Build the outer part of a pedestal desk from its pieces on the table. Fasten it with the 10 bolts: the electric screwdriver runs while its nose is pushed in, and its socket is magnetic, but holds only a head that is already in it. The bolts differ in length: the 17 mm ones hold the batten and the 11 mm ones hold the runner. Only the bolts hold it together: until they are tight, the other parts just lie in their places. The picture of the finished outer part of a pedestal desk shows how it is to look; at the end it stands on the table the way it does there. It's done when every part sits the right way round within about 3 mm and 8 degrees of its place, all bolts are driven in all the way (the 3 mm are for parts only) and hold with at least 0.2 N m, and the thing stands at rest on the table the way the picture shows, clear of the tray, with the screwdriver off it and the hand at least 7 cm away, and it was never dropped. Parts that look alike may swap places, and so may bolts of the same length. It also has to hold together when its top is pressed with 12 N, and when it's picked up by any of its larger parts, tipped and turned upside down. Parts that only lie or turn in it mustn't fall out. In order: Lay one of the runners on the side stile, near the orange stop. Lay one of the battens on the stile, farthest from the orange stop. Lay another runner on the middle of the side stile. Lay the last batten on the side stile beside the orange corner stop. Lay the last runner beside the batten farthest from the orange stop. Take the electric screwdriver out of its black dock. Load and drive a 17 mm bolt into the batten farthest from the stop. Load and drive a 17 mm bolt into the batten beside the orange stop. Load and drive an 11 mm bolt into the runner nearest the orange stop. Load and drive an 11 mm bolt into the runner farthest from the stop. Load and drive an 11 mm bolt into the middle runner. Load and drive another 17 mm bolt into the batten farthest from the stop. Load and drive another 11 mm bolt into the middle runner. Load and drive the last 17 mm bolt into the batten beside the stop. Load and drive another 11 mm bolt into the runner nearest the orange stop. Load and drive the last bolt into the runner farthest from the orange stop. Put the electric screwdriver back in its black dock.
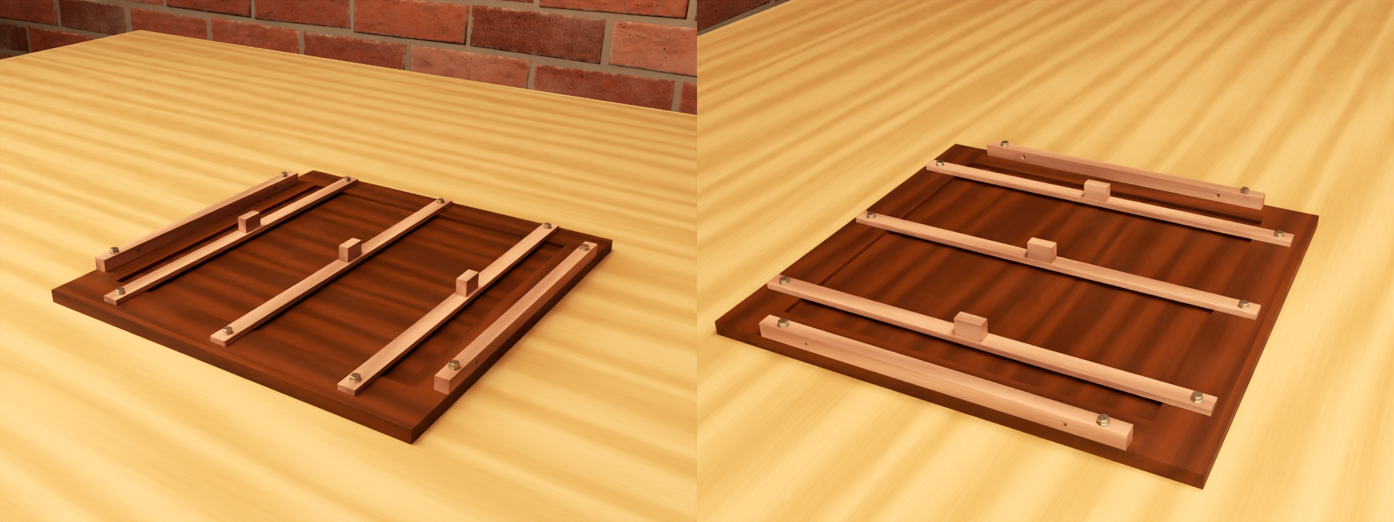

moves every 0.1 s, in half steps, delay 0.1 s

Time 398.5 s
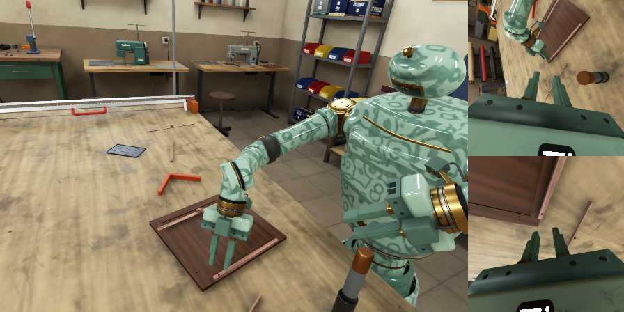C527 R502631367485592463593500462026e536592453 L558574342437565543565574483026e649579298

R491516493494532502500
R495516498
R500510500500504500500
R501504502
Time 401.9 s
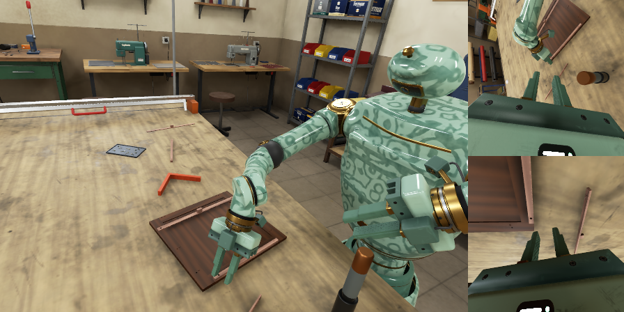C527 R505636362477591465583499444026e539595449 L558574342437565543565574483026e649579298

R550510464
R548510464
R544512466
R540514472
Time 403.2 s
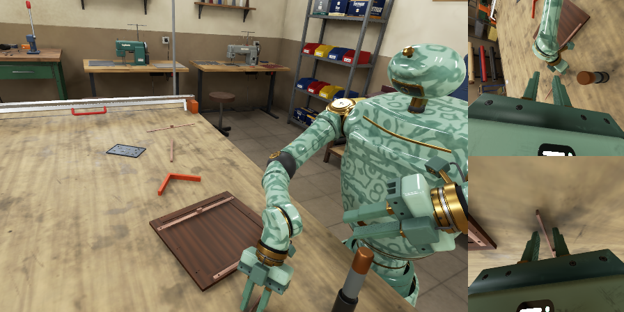C527 R522645349476590464583500444026e547599439 L558574342437565543565574483026e649579298

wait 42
R501498502500500500474 L501498502498502501500
L501496508493506503500
L504496516484512504508
L509496531473522507500
R500498500 L512494543462530512500
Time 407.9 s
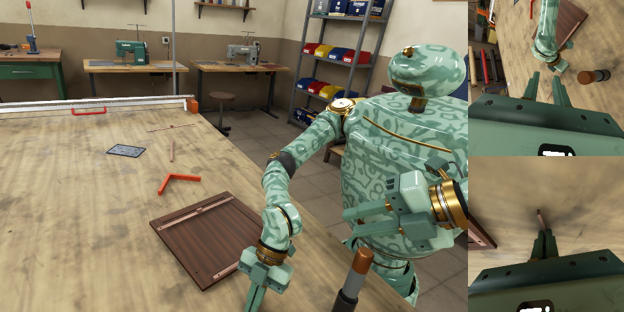C527 R522645349476590464583500444003e547599439 L558574344438566542563574476034e648579298

R500488500 L512494549456538514500
R501472502 L514494553453542513500
R508452508498498496500 L516494554451544512500
R516436517494498492500 L518494553453546511500
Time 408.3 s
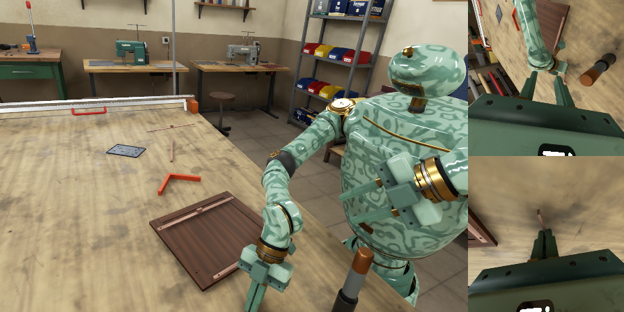C527 R522642349476590464583500444003e547598439 L561573354442573536544565438034e639576299

R526426530490498482500e465486541 L520492552455548511500
R535424542486496473500 L519492555456548508500
R543430551483494470500 L518492558457550507500
R548440556483494470500 L515494557459550506500
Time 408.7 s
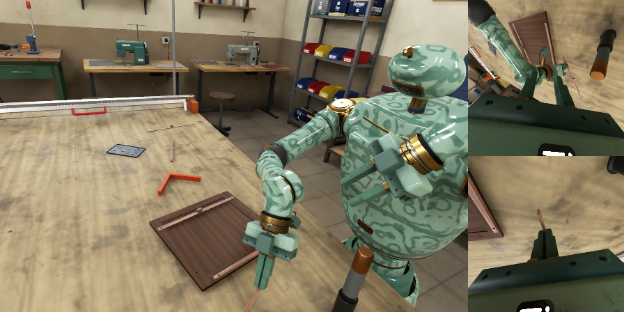C527 R527627355488590457583486447003e540596447 L565571365447580529511540409034e628570302

R554444560485494469500 L514498553461548506500
R557442563487494469500 L511502545467542503500
R557444563487494469500 L505508537475532502500
R554448562487492469500 L502514530485520500500
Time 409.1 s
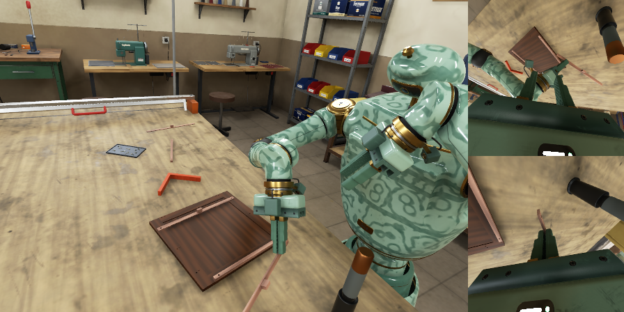C527 R538614368508584446580462453003e534598462 L567571376453586522476511404034e617562308

R554448562487492469500 L497516519494508501500
R555444563487492469500 L495512509
R556444565489492468500e499510559
R554444566489492468500
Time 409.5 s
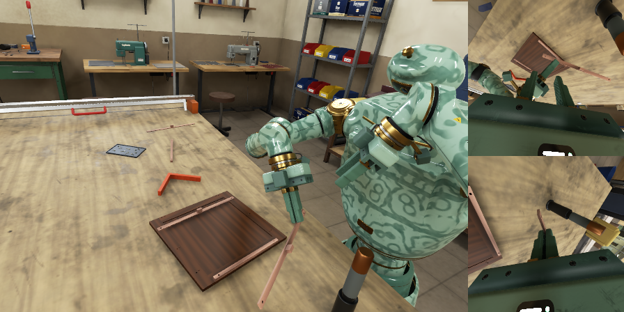C527 R549603381529574439571441462003e532599476 L566574381455587520467504406034e613563311

R554444562489492468500
R554444560489492468500
R551448554490492472500
R544454547492492475500
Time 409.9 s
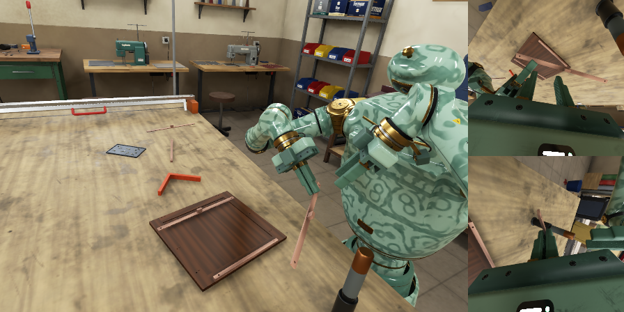C527 R561591395547560435557423471003e533600488 L566574381455587520467505406034e613563311

R533464538494492481500e508508525
R525474528496494484500
R518482521497496488500
R509488516
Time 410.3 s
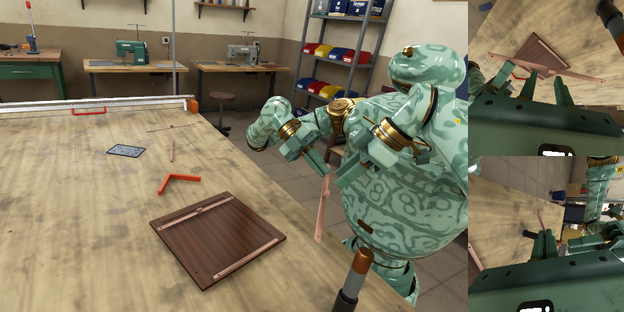C527 R568583403558549435546414477003e534601495 L566574381455587520467505406034e613563311

hold
hold
R502500499499500498500
hold
